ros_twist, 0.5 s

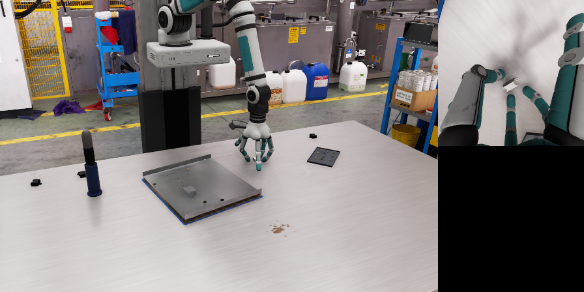R 525 167 15, 0 0 -100, 7 100 0, 46, tips 0 -30 147, 113 -36 129, 19 26 146, -18 25 146, -109 -36 133. Base. Camera 1702 -468 650, -85 35 -40, 38 93 0

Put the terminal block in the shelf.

twist: {linear: {x: 0.000, y: 0.000, z: 0.000}, angular: {x: 0.00, y: 0.00, z: 0.00}}
gripper: {position: 0.030}
thumb: {thumb_x: 0.000, thumb_y: 0.016, thumb_z: 0.000}
index: {index_x: 0.000, index_y: 0.000, index_z: 0.000}
middle: {middle_x: -0.006, middle_y: -0.008, middle_z: 0.000}
ring: {ring_x: 0.009, ring_y: -0.012, ring_z: 0.000}
little: {little_x: 0.000, little_y: 0.000, little_z: 0.000}
cmd_vel: {linear: {x: 0.000, y: 0.000}, angular: {z: 0.000}}
